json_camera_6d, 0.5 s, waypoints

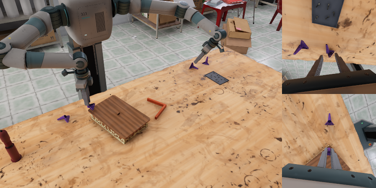R -296 43 1243, 0 79 62, 4 -62 79, 14. L 425 -254 1696, -38 53 76, -59 49 -64, 50. Base. Camera 1684, 0 -79 -62
{"right": {"position": [-0.296, 0.043, 1.243], "rotation": [-0.999, -0.027, 0.028, 0.038, -0.616, 0.787], "gripper": 0.014}, "left": {"position": [0.425, -0.254, 1.696], "rotation": [0.711, 0.692, -0.127, -0.593, 0.491, -0.638], "gripper": 0.050}, "base": [0.000, 0.000, 0.000]}

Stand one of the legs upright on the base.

{"right": {"position": [-0.295, 0.049, 1.248], "rotation": [-1.000, 0.002, -0.006, -0.006, -0.612, 0.791], "gripper": 0.000}, "left": {"position": [0.424, -0.255, 1.694], "rotation": [0.711, 0.691, -0.127, -0.592, 0.492, -0.638], "gripper": 0.050}, "base": [0.000, 0.000, 0.000]}
